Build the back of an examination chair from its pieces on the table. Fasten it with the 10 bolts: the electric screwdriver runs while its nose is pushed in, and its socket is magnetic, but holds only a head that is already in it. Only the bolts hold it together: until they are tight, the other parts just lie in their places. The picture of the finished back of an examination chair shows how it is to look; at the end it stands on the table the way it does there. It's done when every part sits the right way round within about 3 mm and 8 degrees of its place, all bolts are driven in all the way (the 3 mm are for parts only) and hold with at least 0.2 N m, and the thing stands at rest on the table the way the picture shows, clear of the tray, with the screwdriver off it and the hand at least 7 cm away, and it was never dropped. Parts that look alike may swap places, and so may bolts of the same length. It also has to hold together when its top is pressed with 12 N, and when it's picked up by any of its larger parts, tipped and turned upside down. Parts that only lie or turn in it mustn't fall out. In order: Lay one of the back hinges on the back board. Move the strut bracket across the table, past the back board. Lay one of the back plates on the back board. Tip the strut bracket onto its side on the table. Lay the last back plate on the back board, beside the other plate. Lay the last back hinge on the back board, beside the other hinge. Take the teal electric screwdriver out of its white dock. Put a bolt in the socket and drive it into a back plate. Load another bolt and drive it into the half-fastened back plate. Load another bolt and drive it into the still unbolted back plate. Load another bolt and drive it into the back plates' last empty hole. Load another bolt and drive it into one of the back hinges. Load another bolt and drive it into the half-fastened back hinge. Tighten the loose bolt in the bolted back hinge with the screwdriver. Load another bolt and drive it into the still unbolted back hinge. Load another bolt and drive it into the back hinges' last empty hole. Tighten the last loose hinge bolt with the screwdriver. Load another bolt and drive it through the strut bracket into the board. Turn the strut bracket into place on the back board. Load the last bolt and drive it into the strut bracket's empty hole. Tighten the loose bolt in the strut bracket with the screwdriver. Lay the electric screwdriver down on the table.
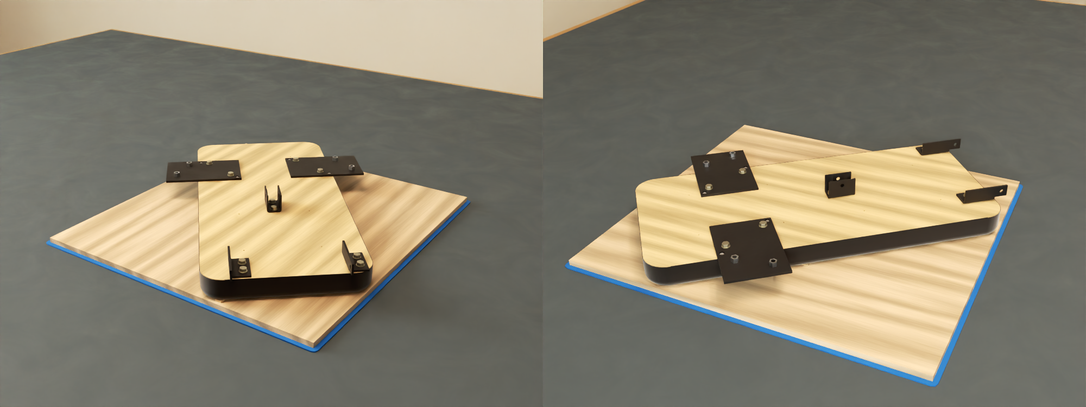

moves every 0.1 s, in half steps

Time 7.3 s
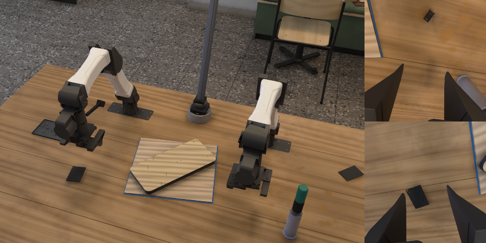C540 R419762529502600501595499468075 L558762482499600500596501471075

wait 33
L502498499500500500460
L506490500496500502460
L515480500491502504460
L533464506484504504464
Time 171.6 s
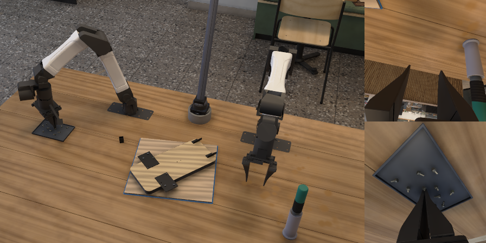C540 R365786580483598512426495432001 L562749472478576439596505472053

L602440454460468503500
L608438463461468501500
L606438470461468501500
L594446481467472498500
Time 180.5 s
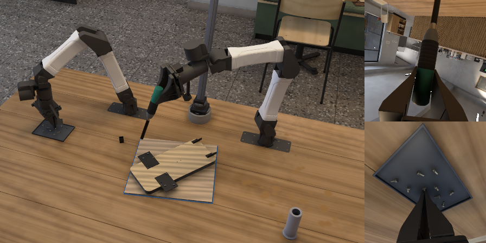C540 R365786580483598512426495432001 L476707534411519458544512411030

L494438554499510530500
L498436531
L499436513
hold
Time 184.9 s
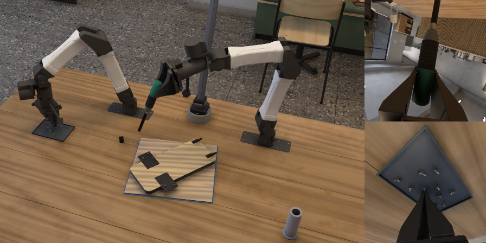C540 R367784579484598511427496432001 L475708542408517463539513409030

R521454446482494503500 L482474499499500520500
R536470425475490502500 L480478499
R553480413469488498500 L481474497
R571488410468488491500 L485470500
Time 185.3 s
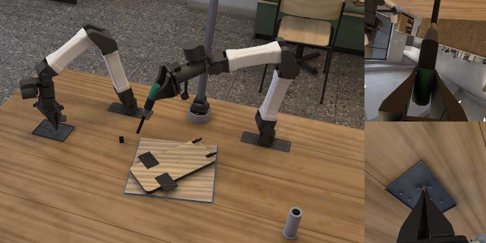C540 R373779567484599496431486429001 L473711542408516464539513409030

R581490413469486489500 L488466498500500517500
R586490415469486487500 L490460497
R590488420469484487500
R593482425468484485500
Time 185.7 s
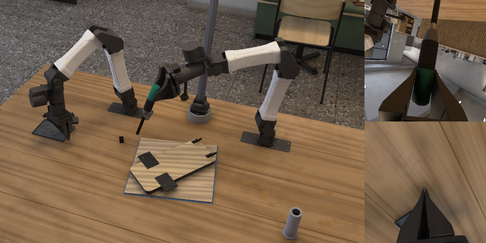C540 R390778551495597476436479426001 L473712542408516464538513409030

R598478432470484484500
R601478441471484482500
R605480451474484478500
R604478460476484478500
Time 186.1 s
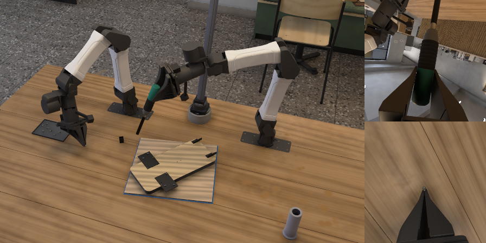C540 R410774539512591459441474424001 L473712542408516464539513409030

R604476469476482478500
R607474476477482475500
R610472483479482474500
R608470490481480473500
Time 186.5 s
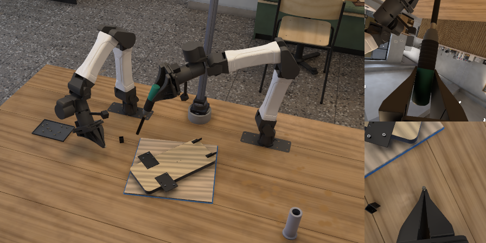C540 R430770534532581450446473421001 L473712542408516464539513409030

R607468497482478471500
R602468506485478469500
R597470515489480472500
R581472519490482476500
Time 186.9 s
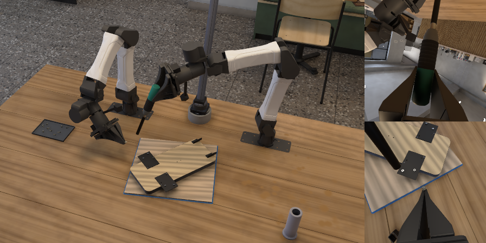C540 R450765535554568450452476415001 L473712542408516464539513409030

R561478518492486480500
R539486510493492488500
R522490506495496493500
hold
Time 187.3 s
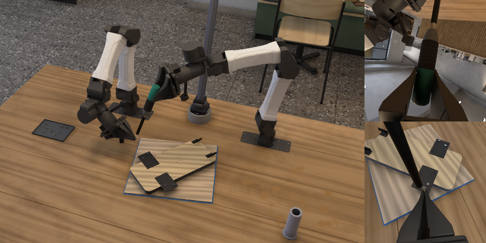C540 R458762537563561452455477413001 L473712542408516464539513409030

hold
R505496502
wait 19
R507496501497498499500 L491458493499498518500
R508496503500496500500 L490456487499496518500
L490456487
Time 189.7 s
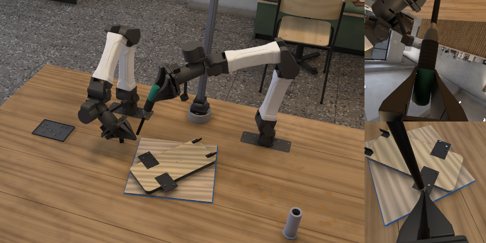C540 R459762537563561453456478413001 L473713541409517463539513409030

L489456489
L488456492499498518500
L487456495
L489454494499498518500
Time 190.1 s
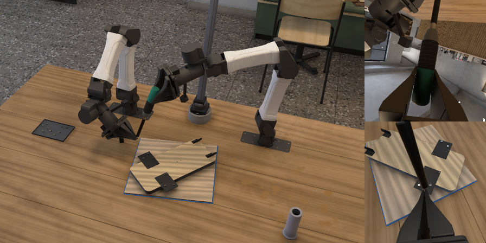C540 R459763538563561453457478413001 L473714540409518463540513409030

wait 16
L490450497
R502496499 L488452503499500518500
R501498502500500500500 L486454508499502518500
L486456508499502518500
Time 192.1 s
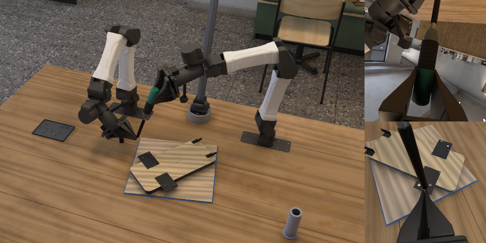C540 R459763538563561453456478413001 L472715541409518463539513409030

R503496501 L487456505498502516500
R504488500497498497500 L489474505499502509500
R506480500493496494500 L493496505501502502500
R508478499493496492500 L493500505500502500500
L493500505
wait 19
R508480499 L493496503499500503500
R506484500497498493500 L492488501500500504500
R504488498500500494500 L491478499499500509500
R504492498502502495500 L489470500500500511500
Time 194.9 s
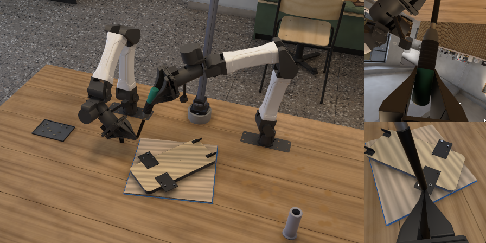C540 R459763538563562453456479413001 L472715541409518463539513409030

R503490497 L490474502
R506486498498500494500 L492484501500502506500
R507480497494498491500 L493496503499502503500
R509474496492496490500 L493508505499502498500
R514462497488494486500 L501536502502502488500
R519444494481490480500 L509576505502502473500
R524434495479486476500 L514594507502506467500
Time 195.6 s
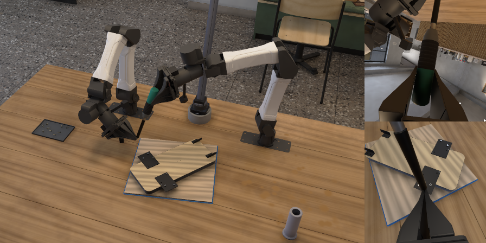C540 R459762538564561453455480413001 L472716542409519464539513409030

R523436493482484477500 L518590501500508468500
R522440491486476477500 L519586503496518469500
R520444490492468481500 L518588501492528469500
R520446490497462482500 L518586501492536469500
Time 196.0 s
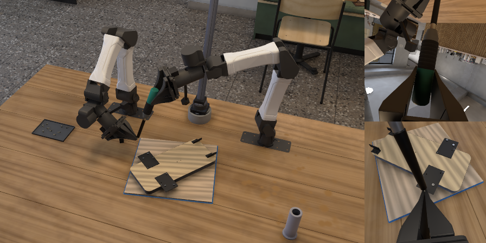C540 R460763538568563463464484408001 L472716542406519472530508405030

R522446491501462480500 L518584501490540470500
R525446492504462479500 L518586501492540469500
R526448494508464477500 L515592500493538466500
R526448496508470477500 L513592499495532467500
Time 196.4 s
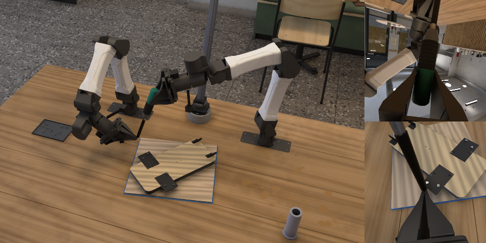C540 R460764538573568488490493401001 L473716542402518495504497400030

R524450496506482478500 L511590500499522466500
R520460496505490481500 L506560500501512476500
R512480497503496490500 L497512499498506494500
R508490499500500496500 L494490500497504503500
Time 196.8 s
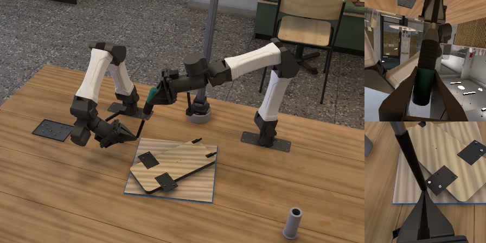C540 R460764538573568497501496400001 L473715541402517504494491401030

R506490500500500496500 L494488500498502505500
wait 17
R506492500500500496514 L492482501499502507500
R502500499500498500509 L493462503496504512500
R497506499501498502500 L494444502494502517500
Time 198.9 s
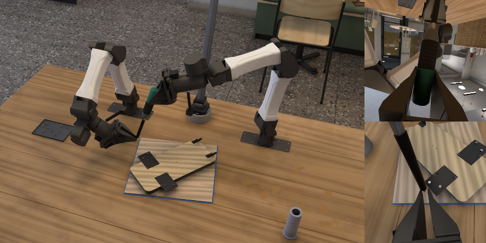C540 R459764538573569498501496400010 L472715542402517505494491401030

R490510497 L500426504494502522500
R486514497 L505412502492502523500
R481514497 L509404505
R481514497 L509400505493502525500
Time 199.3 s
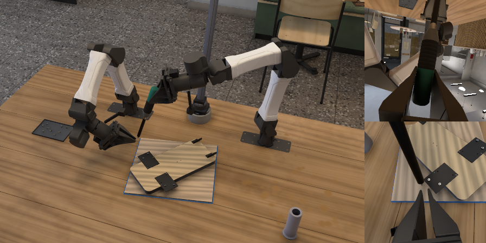C540 R457766537573569498501496400010 L473713542402518505494491401030

hold
hold
L504418505
hold
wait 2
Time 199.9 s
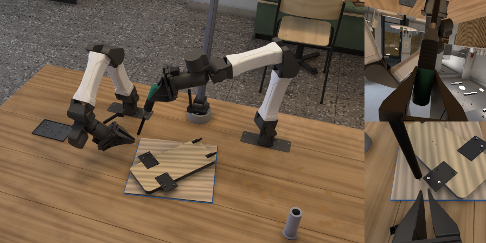C540 R457766537573568498501496400010 L473712542402517505494491401030

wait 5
R495504498503500503500 L503422501
R495504493509508501500 L495440493497496519500
R495504487516520498500 L486460482501488508500
R492504475535540495500 L480486461509474494500
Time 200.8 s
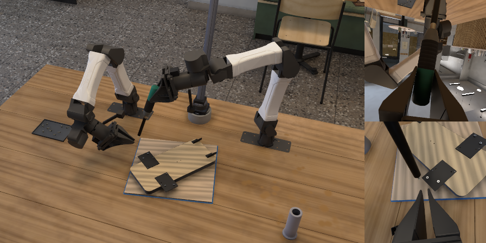C540 R456766536573569497495501400010 L473713541402520502497493400030

R489506468551556492500 L477508444515462483500
R489506472547552494500 L483518442516458481500
R492506481533536495500 L489514451513462484500
R496504491516518496500 L489504468507476495500
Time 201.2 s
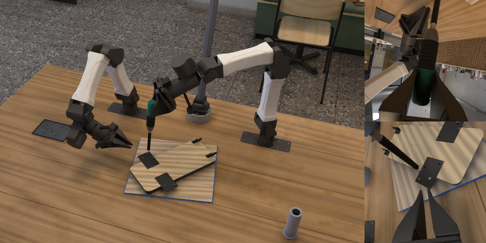C540 R455767531573568494466530411010 L472724531411542481522502402030

L486492482500488506500
L486476493495496515500
R499498498499504498500 L490468496494496517500
L492468497496498517500
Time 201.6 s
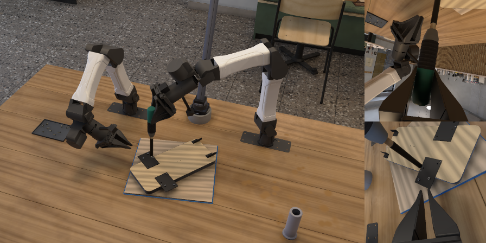C540 R454768531573568494464532412010 L472728530414545478526502404030

L493460499
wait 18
L486450497
L483460496496500517500
L481466495495500515500
L479468496
L479468496497500514500
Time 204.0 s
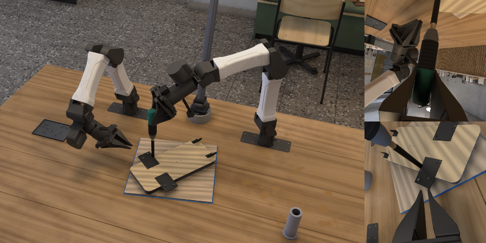C540 R454768531573568494464532413010 L473730530414546478526502404030

L477468503496502512500
L478468500
L483464490495498515500
L484462483
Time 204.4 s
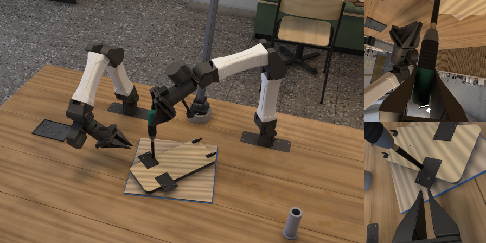C540 R454768531573568494464532413010 L472731529415547478527502404030

L484464487497498514500
L482464492
L479462502495502515500
L478460505
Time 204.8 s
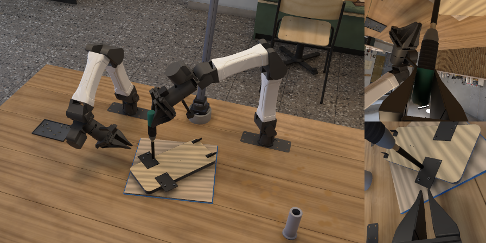C540 R454768531573568494464532413010 L472732530415548478526503404030

L478462505495502515500
L480462498
L483462485497498514500
L485462480
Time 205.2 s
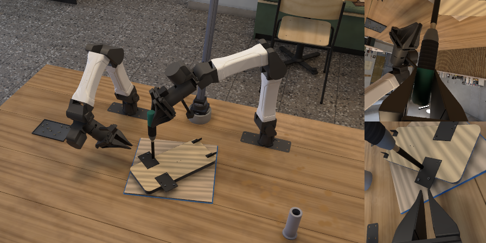C540 R454768531573568494464532413010 L472732529415548478527502404030

L485460484495498515500
L482460492495498515500
L477462503495502515500
L477460507
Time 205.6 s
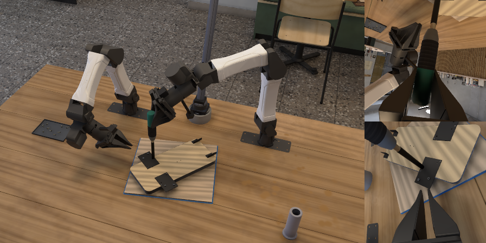C540 R454768531573568494464532413010 L472732530415548478526503403030

L478462505495502515500
L478462500
L481464490497500514500
L482464488497498514500
L481464490
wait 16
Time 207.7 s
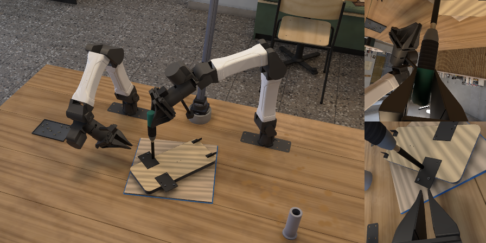C540 R454768531573568494464532413010 L472732529415548478527502404030

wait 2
R497496499497502499503 L486474493498500512500
R494498500497500503500 L506520500501500493500
R488500503494498507496 L532576509508500473500
R475502502489498515500 L561630516515500451500
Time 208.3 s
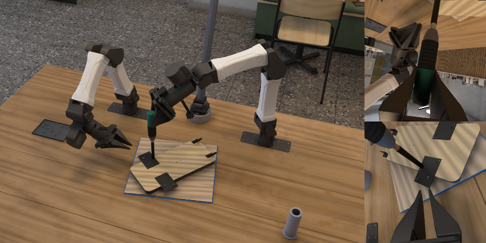C540 R454768531573569494464531412008 L472733530415549478526503404030

R455502501483498522500 L585672524518500432500
R434502501478498531500 L592678523518498428500
R417506504476498536500 L592674519
R405506504478498541500
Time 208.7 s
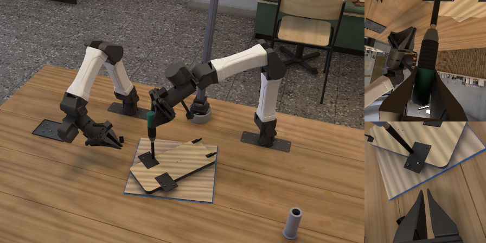C540 R442770532560579487461515409009 L473735530416550479526503404030

R397506507481498542500
R396506510483498544500 L593670521
R394508515486498545500 L593668521
R394506521491498542500
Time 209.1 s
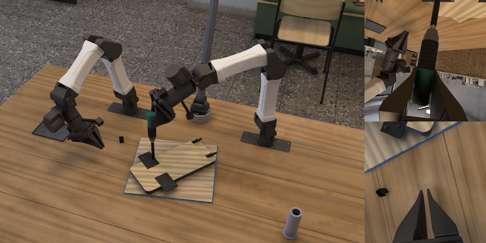C540 R424773535538590480460497408009 L472735530416550479526503403030

R392506527494498543500 L594668518
R388506533498500542500
R388506539502500542500
R388510548507500538500
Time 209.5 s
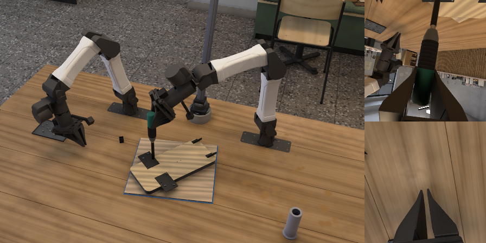C540 R404776542515597481463488408009 L473735530416550479526503403030

R389516552510500535500 L595668522
R392516557514500533500
R396518562517500532500
R399518571520502528500
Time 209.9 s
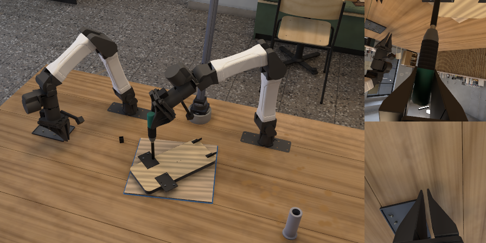C540 R384779554493599490466488407009 L473735530416550479526503403030

R404516576521504524500
R417514571519502520500
R433510558518502517500 L594666520
R455506538513502510500
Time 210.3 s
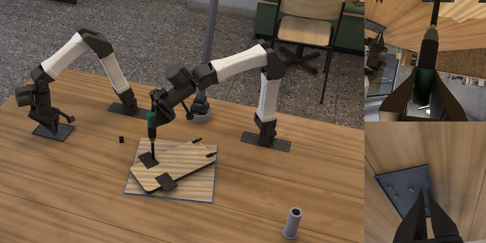C540 R369782567480598502466495406009 L473735530416550479526503404030

R470504521507502506500
L594668520
R487502505
hold
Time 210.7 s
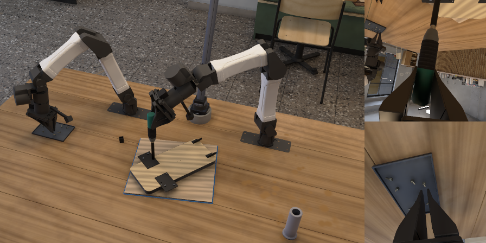C540 R367782570479598505465497406009 L473736530416550479526503404030

hold
hold
hold
hold
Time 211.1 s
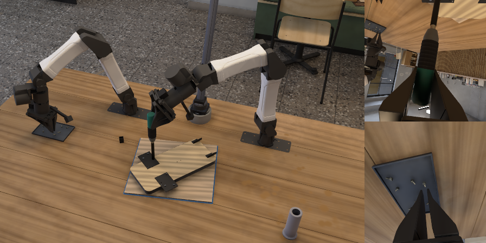C540 R367782570479598505465497406009 L473736530416550479526503404030

hold
hold
hold
L595666522517500430500
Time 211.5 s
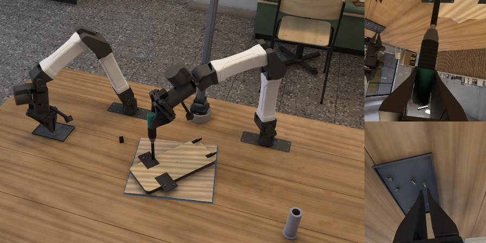C540 R367782570479598505465497406009 L473736530416550478527503404030

hold
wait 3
L590656519517500435500
L566618514512500450500
L538574508507500469500
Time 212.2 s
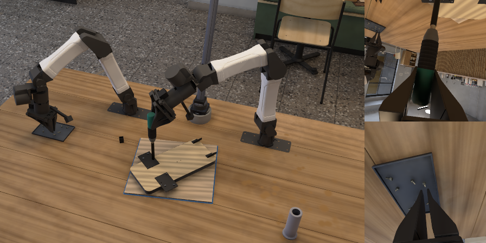C540 R367782570479598505465497406009 L472735530416549478527503404030

L514528503501500487500
L497486497497500503500
L492480497496500506500
L493482499
hold
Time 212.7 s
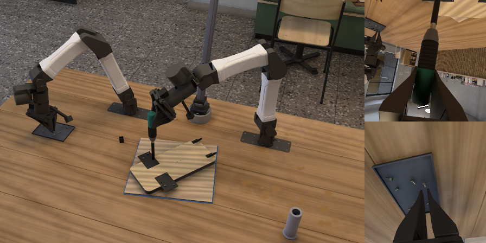C540 R367782570479598505465497406009 L472733530415548477527503404030

hold
hold
hold
hold
